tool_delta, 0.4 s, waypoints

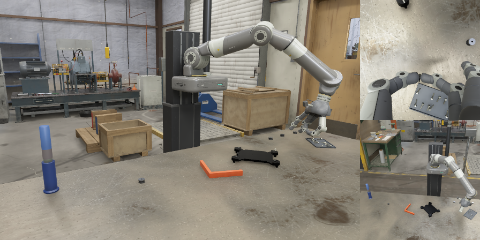R 643 356 1251, -29 96 -6, -20 0 98, 2, tips 0 -14 158, 30 106 170, 0 11 160, -30 107 171. Base. Camera 426, 0 22 98, 100 0 0

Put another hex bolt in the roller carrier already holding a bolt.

R582468519513542469498t500502499i500500500m500498499r500499500 B500500500
